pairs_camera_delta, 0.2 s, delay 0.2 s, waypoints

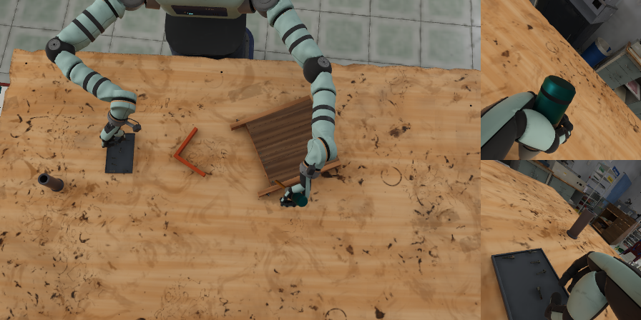R -434 -57 1489, 9 42 90, -89 45 -12, 5, tips 15 26 90, 15 52 91, 6 36 62. L 130 127 1302, -88 44 18, -47 -77 -43, 0, tips 14 -40 101, 20 -44 104, 4 -36 100. Base. Camera 1466, 1 -25 -97

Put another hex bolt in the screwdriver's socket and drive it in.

R: position x=-1 y=+0 z=+0 rotation rx=+0.0 ry=+0.1 rz=+0.0 grip=+1 thumb thumb_x=+0 thumb_y=+0 thumb_z=+0 index index_x=+0 index_y=+0 index_z=+0 middle middle_x=+0 middle_y=+0 middle_z=+0 | L: position x=-1 y=-7 z=-27 rotation rx=+0.0 ry=+0.3 rz=-0.2 thumb thumb_x=+1 thumb_y=-17 thumb_z=-9 index index_x=-4 index_y=+13 index_z=-7 middle middle_x=+0 middle_y=+4 middle_z=-3 | base forward=+0 left=+0 turn_left=+0.0
